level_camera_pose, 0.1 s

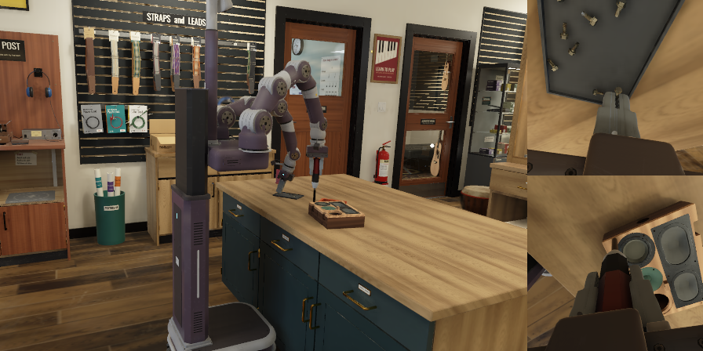R 253 352 1920, 0 100 0, 100 0 2, 32. L 103 521 2261, -31 94 14, -42 0 -91, 2. Base. Camera 554, 1 19 98, 100 -3 0
R563588730500600500600500502032 L526630815469594514458500409002 B500500500

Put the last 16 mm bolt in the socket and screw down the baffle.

R563586730500600500600500502000 L528628810476597511465502406005
